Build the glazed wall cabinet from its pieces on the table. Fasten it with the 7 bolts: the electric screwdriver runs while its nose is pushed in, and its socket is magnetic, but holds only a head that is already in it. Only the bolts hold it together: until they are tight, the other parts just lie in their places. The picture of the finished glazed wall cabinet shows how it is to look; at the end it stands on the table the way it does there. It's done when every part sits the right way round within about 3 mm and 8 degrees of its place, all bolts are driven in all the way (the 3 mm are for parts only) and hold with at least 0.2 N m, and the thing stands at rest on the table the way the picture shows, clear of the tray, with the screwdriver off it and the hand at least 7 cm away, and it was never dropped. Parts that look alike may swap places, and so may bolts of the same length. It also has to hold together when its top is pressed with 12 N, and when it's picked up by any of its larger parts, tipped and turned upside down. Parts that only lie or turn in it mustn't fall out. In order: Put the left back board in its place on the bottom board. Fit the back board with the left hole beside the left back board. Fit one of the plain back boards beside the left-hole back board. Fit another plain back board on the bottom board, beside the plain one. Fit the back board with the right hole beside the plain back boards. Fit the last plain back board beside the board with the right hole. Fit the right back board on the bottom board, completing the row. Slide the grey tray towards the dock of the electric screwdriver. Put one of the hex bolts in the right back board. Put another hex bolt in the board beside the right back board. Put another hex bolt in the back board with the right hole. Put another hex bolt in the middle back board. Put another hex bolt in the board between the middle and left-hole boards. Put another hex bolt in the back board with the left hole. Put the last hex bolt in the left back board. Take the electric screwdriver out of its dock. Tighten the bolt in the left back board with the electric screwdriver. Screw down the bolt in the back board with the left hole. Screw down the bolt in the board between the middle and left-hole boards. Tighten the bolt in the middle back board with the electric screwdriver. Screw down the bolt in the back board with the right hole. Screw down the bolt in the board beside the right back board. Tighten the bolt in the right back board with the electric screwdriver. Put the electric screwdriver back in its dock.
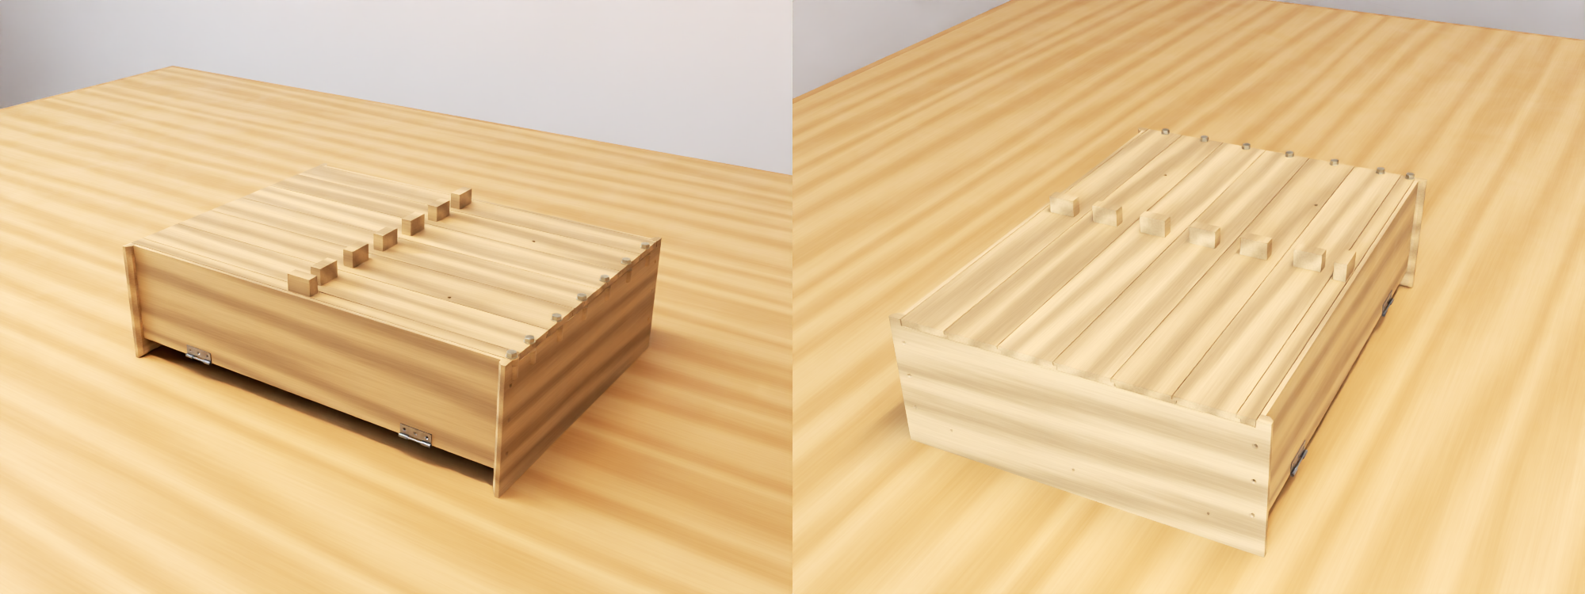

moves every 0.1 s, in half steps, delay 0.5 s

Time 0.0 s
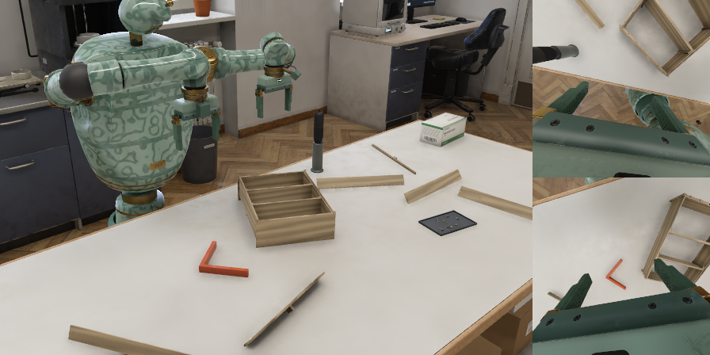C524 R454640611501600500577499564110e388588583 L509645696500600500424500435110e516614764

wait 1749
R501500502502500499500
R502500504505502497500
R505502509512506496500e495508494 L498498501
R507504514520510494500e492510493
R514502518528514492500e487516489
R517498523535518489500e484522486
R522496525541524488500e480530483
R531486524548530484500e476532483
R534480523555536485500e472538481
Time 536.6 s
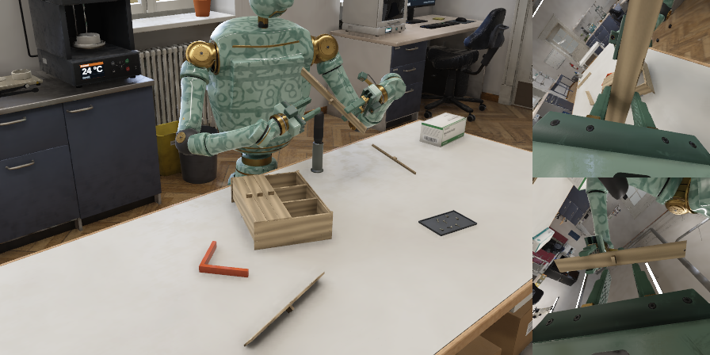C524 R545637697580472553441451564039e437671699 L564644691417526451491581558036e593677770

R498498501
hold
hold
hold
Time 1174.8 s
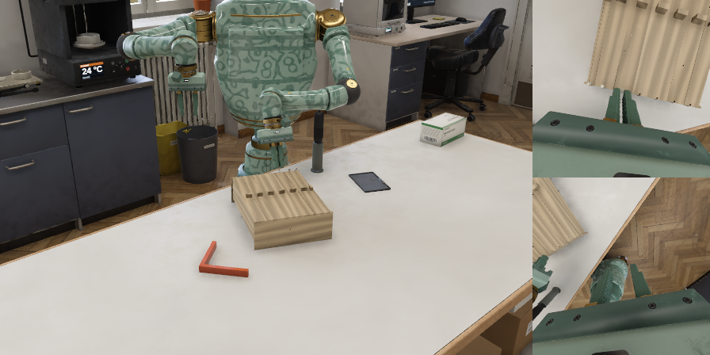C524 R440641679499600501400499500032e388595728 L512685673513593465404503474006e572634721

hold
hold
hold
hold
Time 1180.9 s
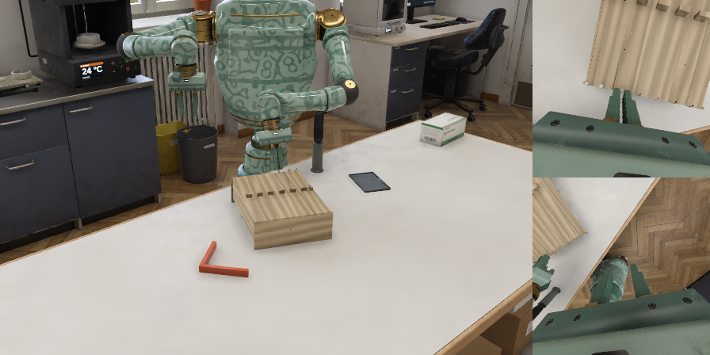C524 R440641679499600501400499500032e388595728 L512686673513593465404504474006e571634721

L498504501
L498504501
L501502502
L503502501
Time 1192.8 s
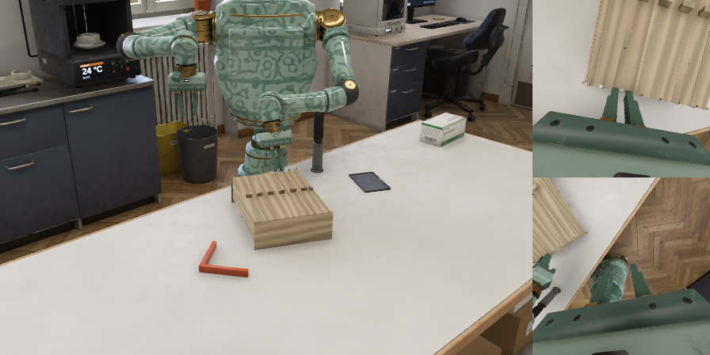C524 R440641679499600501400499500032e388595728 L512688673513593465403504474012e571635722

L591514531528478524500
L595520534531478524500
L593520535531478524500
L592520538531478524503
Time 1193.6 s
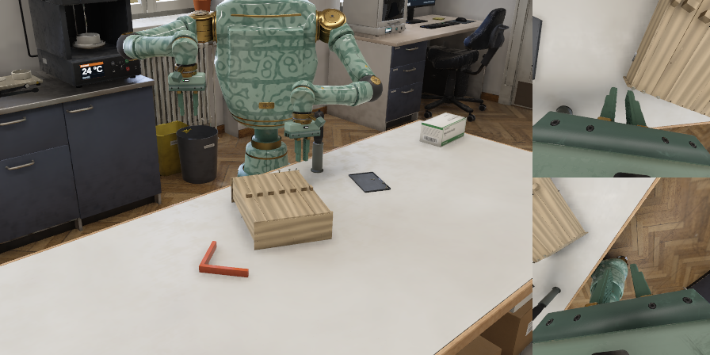C524 R440641679499600501400499500032e388595728 L534682681498599489410493457016e592633726

L592516533531478524500
L591516536531478524500
L593516535531476524500
L594514532530476523503
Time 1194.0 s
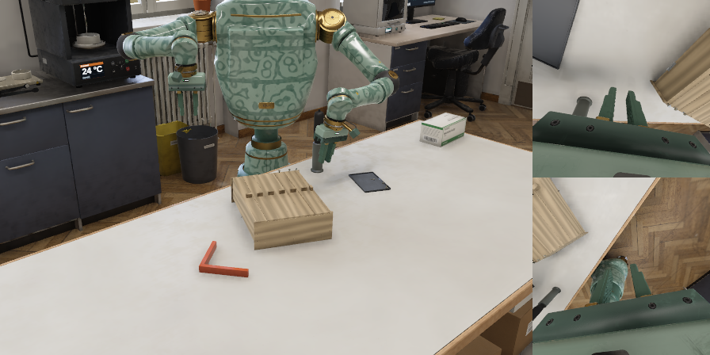C524 R440641679499600501400499500032e388595728 L554686688480598509421489440019e610631738

L590512530530478523500
L585516528528480524500
L566526522523484517500
L545538517515490512500
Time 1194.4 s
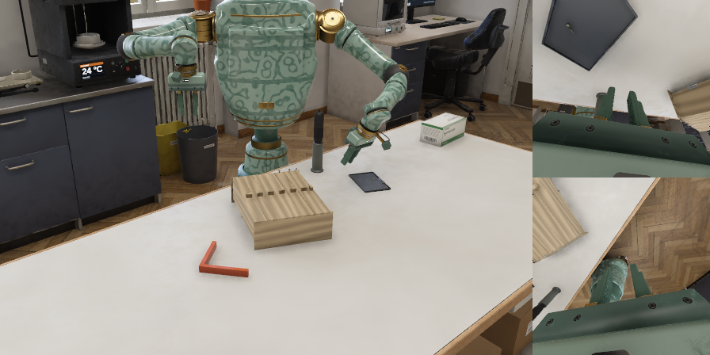C524 R440641679499600501400499500032e388595728 L576690697457586527436492424023e622627749

L525544509509494504500
L511542503503498501500
L501530502
hold
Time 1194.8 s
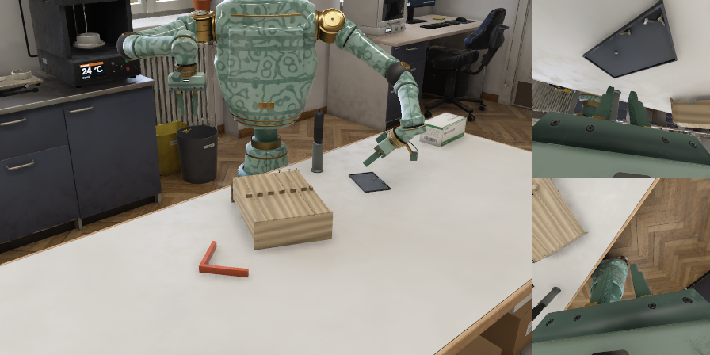C524 R440641679499600501400499500032e388595728 L594694702439571535449498414026e622627750

L500502500
hold
hold
hold
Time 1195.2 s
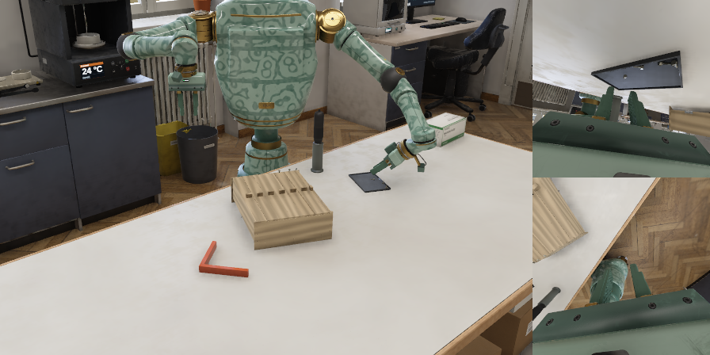C524 R440641679499600501400499500032e388595728 L597702703436568536451500413026e618631746

hold
hold
hold
hold
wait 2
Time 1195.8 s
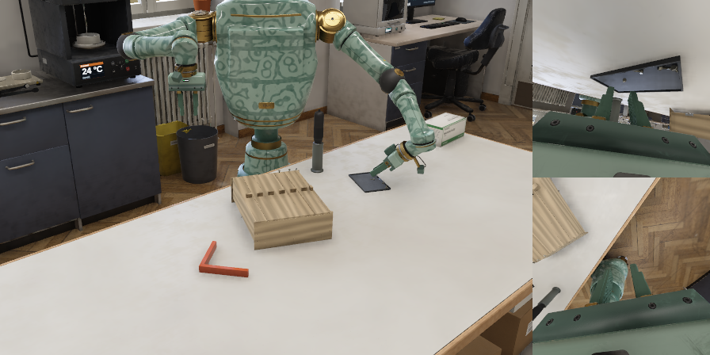C524 R440641679499600501400499500032e388595728 L597703703436568536451500413026e616631746

Le504488491
hold
Le505488493
hold
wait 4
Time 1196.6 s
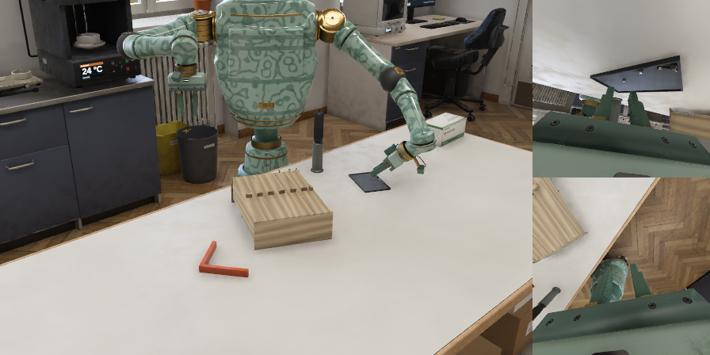C524 R440641679499600501400499500032e388595728 L597703703436568536451500413026e617630745

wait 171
L500496500
L500486500
L501474502
L499462503
L498460501
L498474501
L498494501
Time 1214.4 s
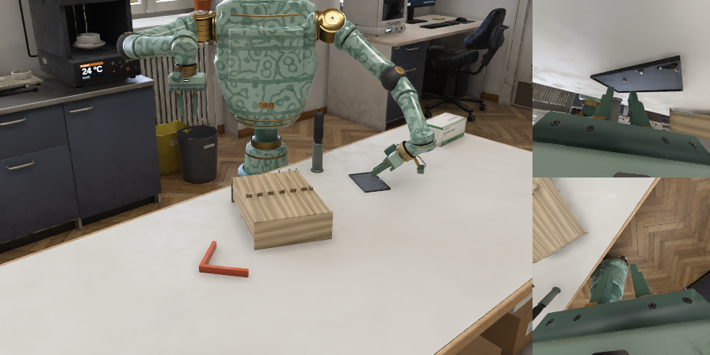C524 R440641679499600501400499500032e388595728 L597703703436568536451500413026e618629744

L498518501
L498534501
L500536500
L500528500
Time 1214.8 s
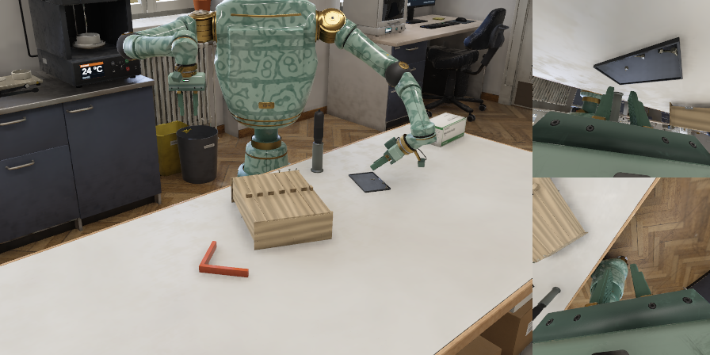C524 R440641679499600501400499500032e388595728 L597696703437569536451500413026e622625747

L500516500
hold
hold
hold
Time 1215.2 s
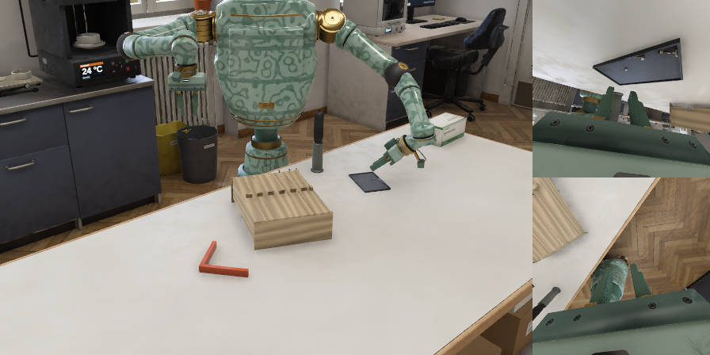C524 R440641679499600501400499500032e388595728 L597699703436568536451500413026e620627746

hold
hold
hold
hold
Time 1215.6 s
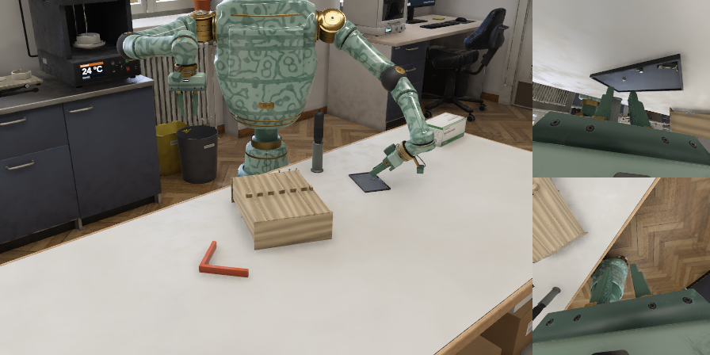C524 R440641679499600501400499500032e388595728 L597703703436568536451500413026e618629745

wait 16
L500504500500500500488
L500512500
L498518501
L498518501
L500516500
L500510500
L500506500
L501506502
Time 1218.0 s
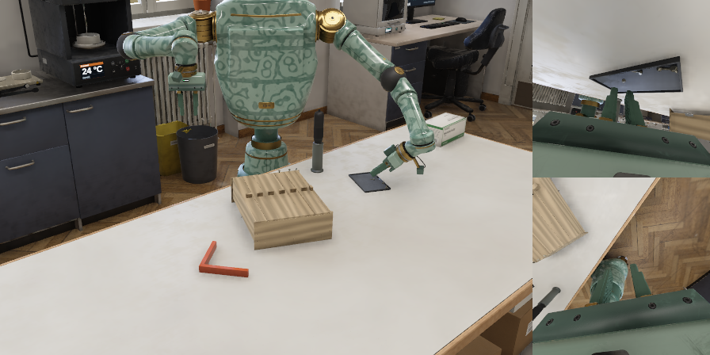C524 R440641679499600501400499500032e388595728 L597704703436568536451500413014e616630743

hold
hold
hold
hold
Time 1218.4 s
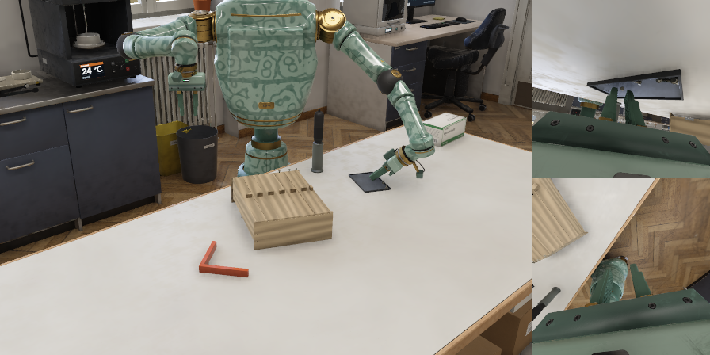C524 R440641679499600501400499500032e388595728 L596707703436568536451500413014e613631742

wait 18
L500500500500500500486
hold
hold
hold
L501494502
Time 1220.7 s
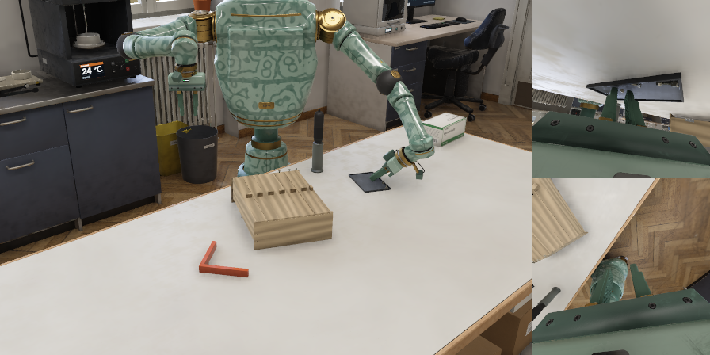C524 R440641679499600501400499500032e388595728 L597708703436568536451500413014e613632742

L499480503
L496462500501502497500
L487446498500504496500
L471438492500510491500
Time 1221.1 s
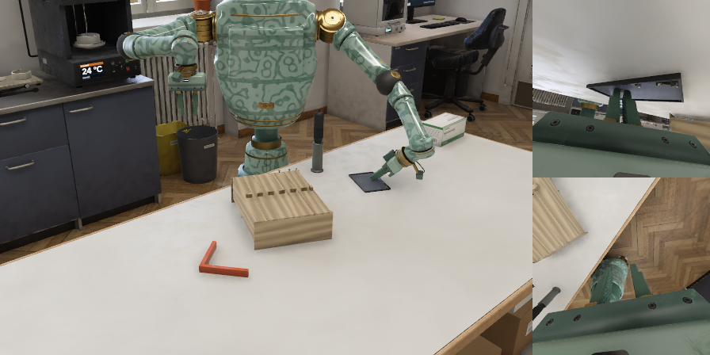C524 R440641679499600501400499500032e388595728 L597708703436568536451500413006e613632742

L449438488501518484500
L431444484500524478500
L424450483498528474500
L423454482495528473500
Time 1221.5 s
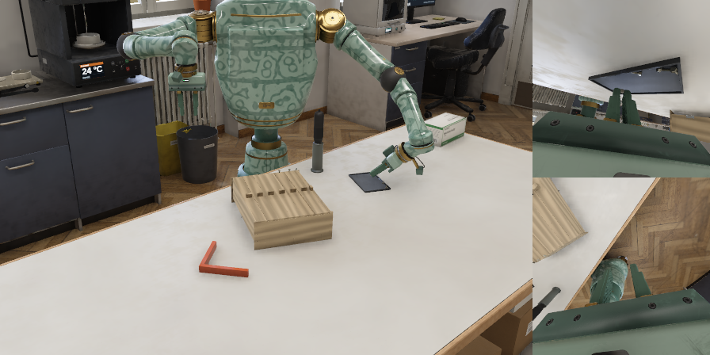C524 R440641679499600501400499500032e388595728 L595701703439570537450501414006e619628745

L424458479492526472500
L428462479489524474500
L436470481489520479500
L447476485488516481500
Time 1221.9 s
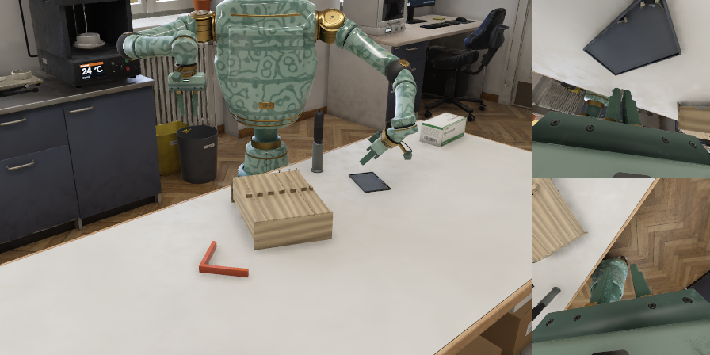C524 R440641679499600501400499500032e388595728 L584690700454577544439508421006e621623744

L456480485487514484500
L454482481484516486500
L440482475479518482500
L428482470474520480500
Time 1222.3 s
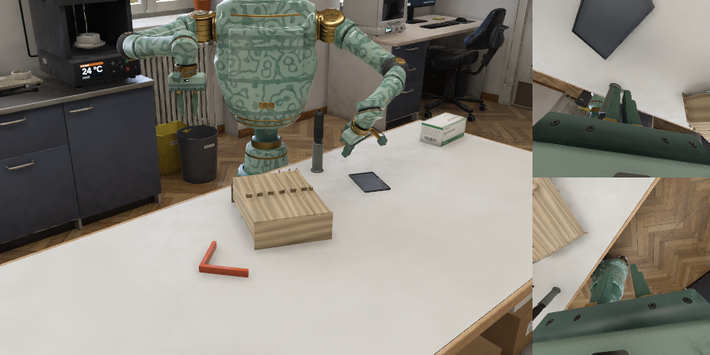C524 R440641679499600501400499500032e388595728 L569682696479587544428517433006e616619735

L423482470471522479500
L430486474471520484500
L444490480474516489500
L450494481475514491500
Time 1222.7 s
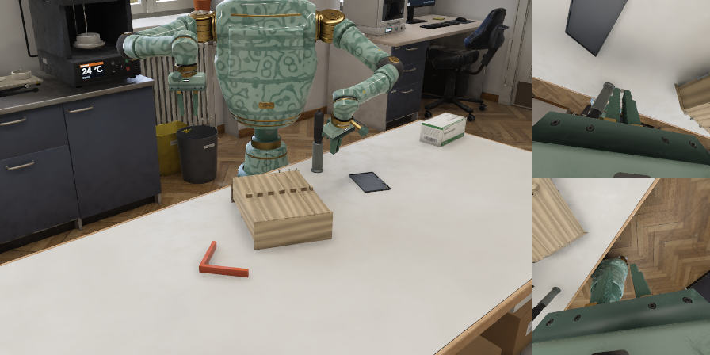C524 R440641679499600501400499500032e388595728 L556677691497594534422519441006e606616725

L445494477473514492500e454508481
L433494472468518490500
L417496467460522492500
L406498463453524493500
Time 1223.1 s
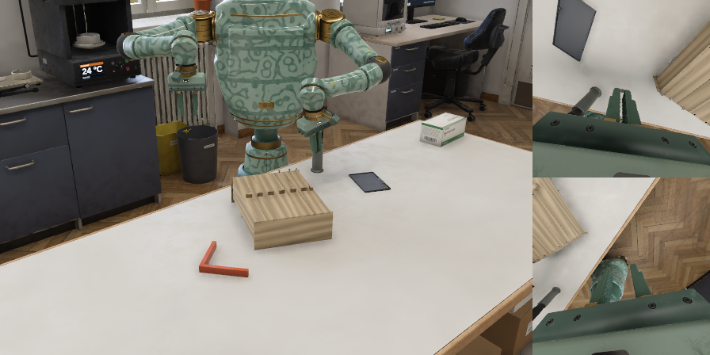C524 R440641679499600501400499500032e388595728 L543675686512598516417519448006e597615718

L404504462451526496500
L406512463453526500500
L417522471458524502500
L440530480469518501500
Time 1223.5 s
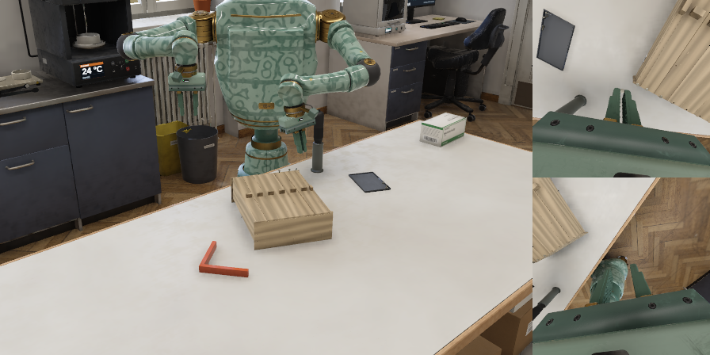C524 R440641679499600501400499500032e388595728 L530674680519598493412514454006e587616714

L471540492482510500500
L493540499
L501530502
L503516501
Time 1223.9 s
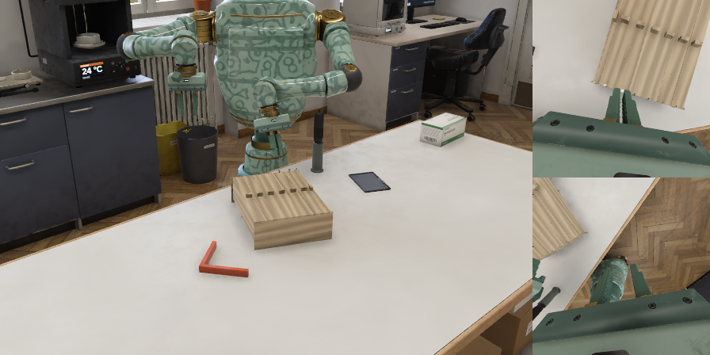C524 R440641679499600501400499500032e388595728 L510675672517589458405503468006e572620713

hold
hold
hold
hold
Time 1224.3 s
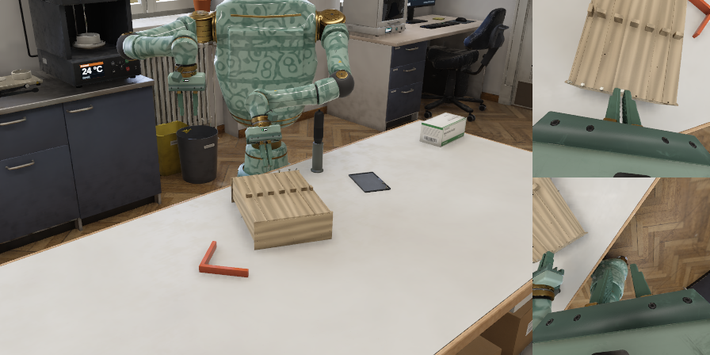C524 R440641679499600501400499500032e388595728 L504683671514584447403500474006e566625715

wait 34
L501500502501500497500
L501502502503500492500
L498504501503500489500
L498504501503500492500
L499504503502500495500
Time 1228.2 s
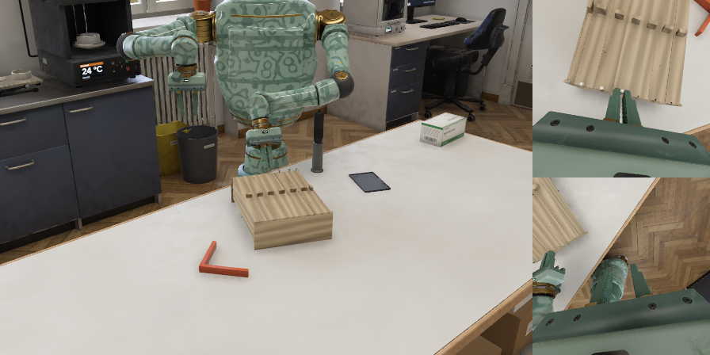C524 R440641679499600501400499500032e388595728 L504684671514584447403500474006e566626715

hold
L503502501
hold
L500500500
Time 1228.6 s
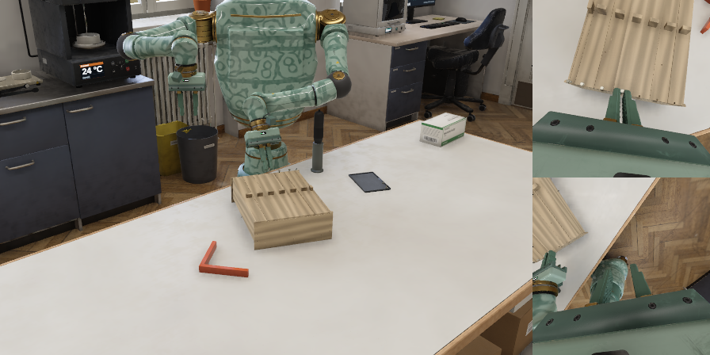C524 R440641679499600501400499500032e388595728 L504685671519584449404506474006e563626715

hold
hold
hold
hold
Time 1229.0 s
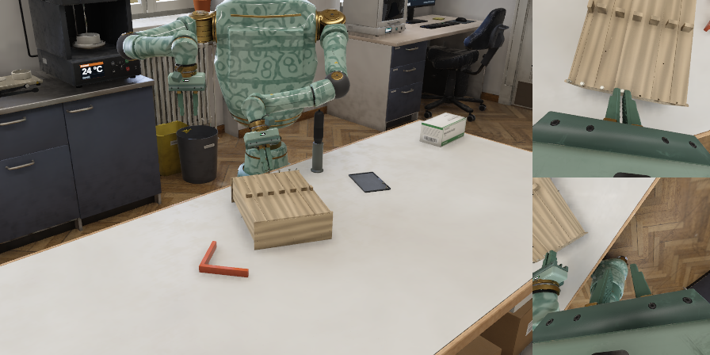C524 R440641679499600501400499500032e388595728 L504686671520584449404507474006e562627715

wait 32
L499500503
hold
L499500503
hold
hold
L501500502
hold
L502502499
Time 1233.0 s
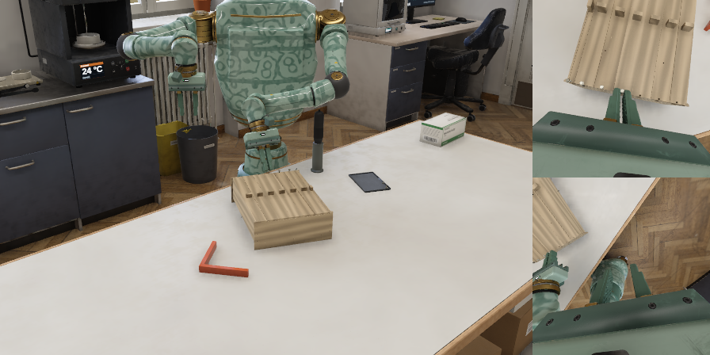C524 R440641679499600501400499500032e388595728 L504686671520584449404507474006e562627715

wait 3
L500500500
hold
L499500503
hold
hold
